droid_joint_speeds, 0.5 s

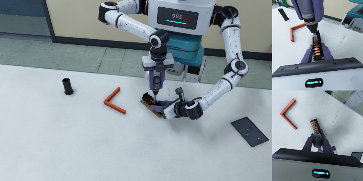R joints 106 11 -97 81 -74 89 40, 473 -9 153, 0 0 -100, -48 88 0, 35. L joints 68 19 -77 53 -55 86 -96, 479 5 29, -43 -69 -58, -85 53 0, 38. Torso joints 266. Base. Camera 1307 172 961, -67 -23 -70, -32 95 0

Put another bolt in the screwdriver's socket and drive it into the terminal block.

[0.05, 0.00, 0.04, -0.04, 0.04, 0.06, -0.02, 0.80, 0.00, 0.00, 0.00, 0.00, 0.00, 0.00, 0.00, 0.78, 0.001, 0.000, 0.000, 0.000]
